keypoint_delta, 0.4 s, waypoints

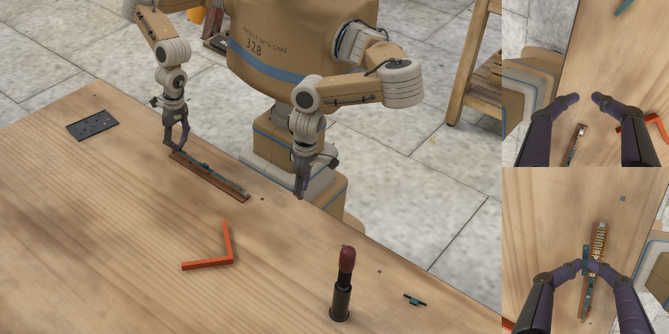R -227 1095 1312, -1 100 -2, 59 2 81, 3, tips 0 -10 146, 0 9 146. L 120 1068 1090, 1 100 3, -35 3 -94, 17, tips 0 17 146, 0 -17 146. Base. Camera 1178, -1 67 74, 100 1 0

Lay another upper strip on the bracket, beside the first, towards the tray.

R530524499502501505499501496t500509496i500488495 L500500500498500496502500504t500501500i500499500 B500500500
